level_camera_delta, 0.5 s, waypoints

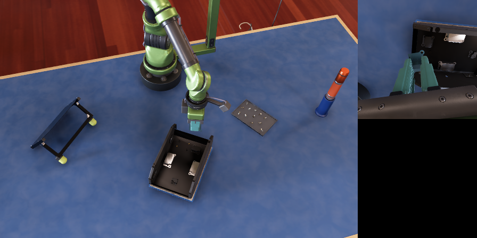R 55 959 646, 0 100 0, -9 0 -100, 17. Camera 1086, 0 82 57, 100 0 0

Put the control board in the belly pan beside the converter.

R459538485500532500494
